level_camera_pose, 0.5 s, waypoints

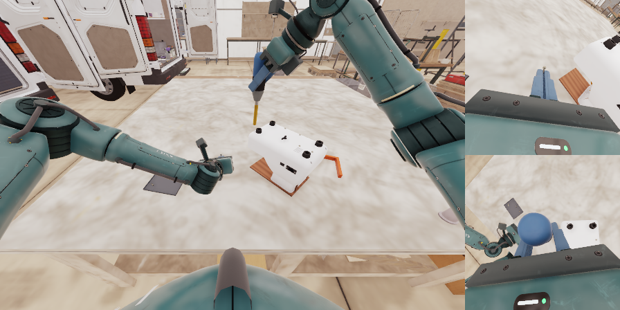R 70 125 456, -49 79 37, 60 0 80, 36. L -43 392 442, 12 46 88, 98 -19 -4, 2. Base. Head 0 40. Camera 532, 0 64 77, 100 0 0
R517531364451579537560500580036 L489598360512546588598481496002 B500500500 E500500

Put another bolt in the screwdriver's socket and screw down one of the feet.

R508539364444579525541500591026 L505587361528521594596495472000
